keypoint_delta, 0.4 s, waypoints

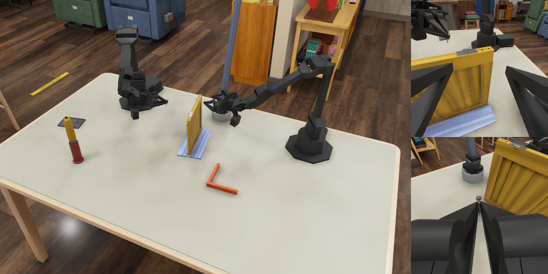R -182 901 1407, 80 50 33, 45 -14 -88, 2. L 23 879 1388, -80 28 53, 56 6 82, 64. Camera 1843, 0 62 79, 100 0 0

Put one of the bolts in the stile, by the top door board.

R571492505529444497522446503 L500500500497500496503500504
